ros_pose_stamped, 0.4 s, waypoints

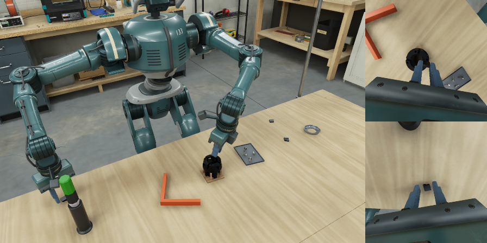R 381 -531 31, 0 0 -100, 29 -96 0, 32. L 514 -5 99, -21 -11 -97, -47 88 0, 18. Base. Camera 1119 -418 721, -75 35 -56, 46 89 -5
right_pose: {position: {x: 0.3811, y: -0.5311, z: 0.0309}, orientation: {x: -0.989, y: -0.148, z: 0.001, w: 0.001}}
right_gripper: {position: 0.0316}
left_pose: {position: {x: 0.5136, y: -0.0049, z: 0.0986}, orientation: {x: 0.239, y: -0.963, z: 0.027, w: 0.118}}
left_gripper: {position: 0.0179}
base: {forward: 0.0000, left: 0.0000, turn_left: 0.000}

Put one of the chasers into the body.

left_pose: {position: {x: 0.5155, y: -0.0048, z: 0.0947}, orientation: {x: 0.244, y: -0.962, z: 0.028, w: 0.122}}
left_gripper: {position: 0.0093}
base: {forward: -0.0004, left: 0.0000, turn_left: 0.000}
